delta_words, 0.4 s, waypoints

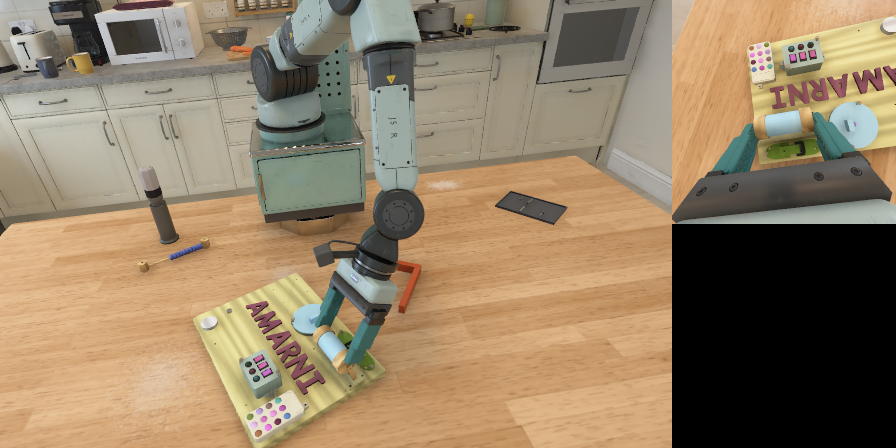R -28 504 451, -44 85 -29, -54 0 84, 77. Camera 575, -4 54 84, 100 7 0

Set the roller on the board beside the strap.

R right 1 up 13 away 2 tipnear 4 tipleft 6 close 10
